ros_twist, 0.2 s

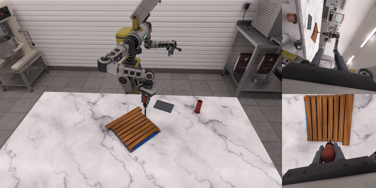R 274 -514 186, -7 -19 -98, -94 33 0, 32. L 309 142 238, 0 -100 1, 0 1 100, 40. Base. Camera 524 -1324 987, -25 72 -65, 95 32 -1

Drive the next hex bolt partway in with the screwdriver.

right_twist: {linear: {x: 0.000, y: 0.000, z: 0.000}, angular: {x: 0.00, y: 0.00, z: 0.00}}
right_gripper: {position: 0.000}
left_twist: {linear: {x: 0.000, y: 0.000, z: 0.000}, angular: {x: 0.00, y: 0.00, z: 0.00}}
left_gripper: {position: 0.040}
cmd_vel: {linear: {x: 0.000, y: 0.000}, angular: {z: 0.00}}
